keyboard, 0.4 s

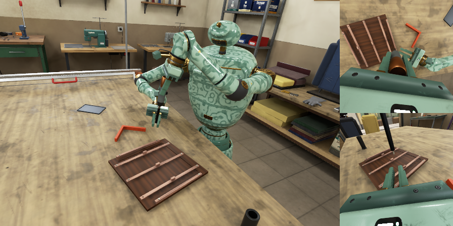R -30 492 845, -3 25 -97, -99 -13 0, 12. L -9 294 786, -34 94 3, -17 -9 98, 30. Base. Camera 598, 4 45 89, 100 -8 0

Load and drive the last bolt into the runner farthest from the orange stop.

L> x30 B 13 44 -4.5
